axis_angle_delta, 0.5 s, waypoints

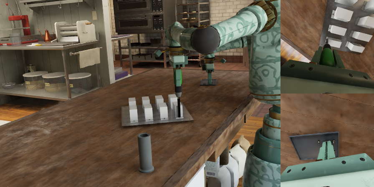R 476 -339 15, 0 0 -100, -41 91 0, 4. L 379 330 169, 1 1 -100, 57 -82 0, 34. Base. Camera -202 1546 476, 52 -82 -25, -85 -52 -7

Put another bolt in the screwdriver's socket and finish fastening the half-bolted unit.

right position: -0.4 -0.3 0.1; gripper: 0.7
left position: 0.0 0.0 -0.4; rotation: 0.51 0.85 -0.14 0.3; gripper: 0.1
base: 0.0 0.0 0.0
